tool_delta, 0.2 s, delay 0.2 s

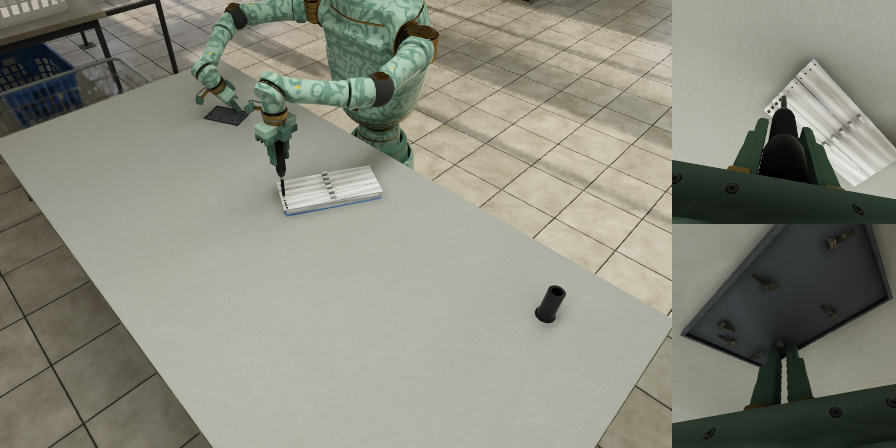R -391 944 1612, 36 88 30, -64 0 77, 8. L -167 786 1077, 0 100 -1, 70 1 72, 34. Base. Camera 965, -1 70 72, 100 1 0

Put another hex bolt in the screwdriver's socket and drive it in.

R501500503500500500501 L501500502500500500490 B500500500
